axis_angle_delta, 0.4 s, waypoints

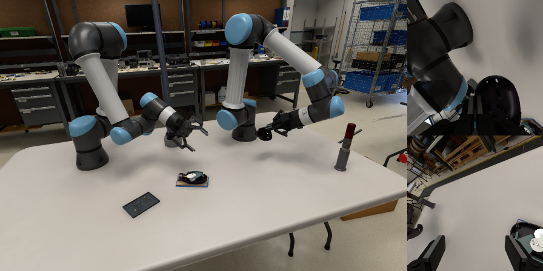R 350 59 171, 57 62 -54, 23 -75 -61, 78. L 328 414 169, -71 -49 -50, 66 -23 -71, 2. Camera 1144 -150 581, -87 25 -43, 30 95 -4

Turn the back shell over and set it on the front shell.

right position: -0.9 1.8 1.4; rotation: 0.85 0.02 -0.53 25.0
left position: 4.2 -10.9 1.0; rotation: -0.37 0.93 0.05 20.1; gripper: 0.0
